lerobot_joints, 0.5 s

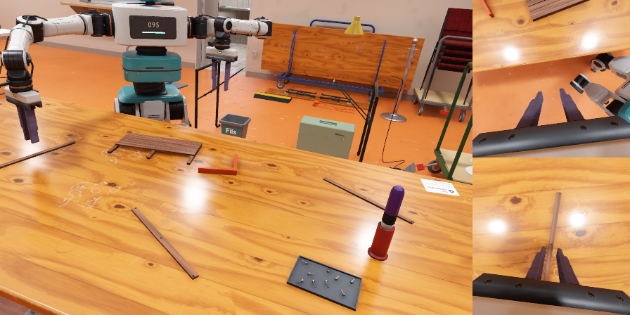R joints 90 51 -103 54 -82 79 56, 556 -477 69, 0 0 -100, -80 -60 0, 28. L joints 97 61 -88 123 -83 95 22, 374 250 178, 0 0 -100, -64 -77 0, 44. Torso joints 323. Base. Camera 1795 -221 570, -83 34 -44, 34 94 7
{"right_j1.pos": 89.7, "right_j2.pos": 50.8, "right_j3.pos": -103.3, "right_j4.pos": 53.9, "right_j5.pos": -82.1, "right_j6.pos": 79.2, "right_j7.pos": 55.7, "right_grip.pos": 22, "left_j1.pos": 97.2, "left_j2.pos": 61.4, "left_j3.pos": -88.3, "left_j4.pos": 122.8, "left_j5.pos": -82.9, "left_j6.pos": 94.9, "left_j7.pos": 21.7, "left_grip.pos": 34, "t1.pos": 323.0, "forward.pos": 0.0, "left.pos": 0.0, "turn_left.pos": 0.0}

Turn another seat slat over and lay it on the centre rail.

{"right_j1.pos": 83.2, "right_j2.pos": 47.7, "right_j3.pos": -102.8, "right_j4.pos": 47.6, "right_j5.pos": -81.2, "right_j6.pos": 73.9, "right_j7.pos": 52.3, "right_grip.pos": 22, "left_j1.pos": 97.1, "left_j2.pos": 61.4, "left_j3.pos": -88.3, "left_j4.pos": 122.8, "left_j5.pos": -82.9, "left_j6.pos": 94.9, "left_j7.pos": 21.7, "left_grip.pos": 34, "t1.pos": 323.1, "forward.pos": 0.0, "left.pos": 0.1, "turn_left.pos": 0.0}
